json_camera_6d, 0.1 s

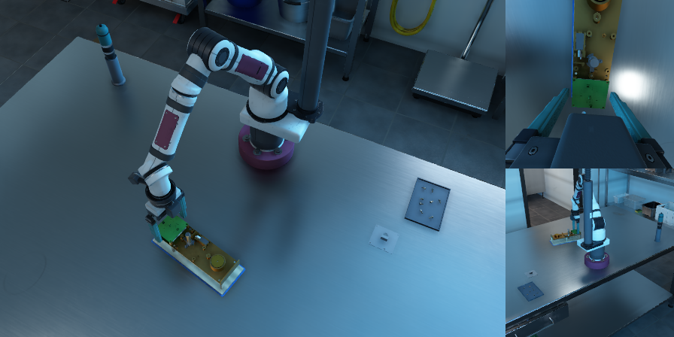R -212 147 1193, -1 59 81, -62 63 -47, 80. Camera 1128, 0 -58 -82
{"arm": {"position": [-0.212, 0.147, 1.193], "rotation": [0.787, 0.503, -0.356, -0.617, 0.635, -0.465], "gripper": 0.080}}

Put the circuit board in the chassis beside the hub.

{"arm": {"position": [-0.212, 0.147, 1.194], "rotation": [0.787, 0.504, -0.356, -0.617, 0.635, -0.465], "gripper": 0.080}}
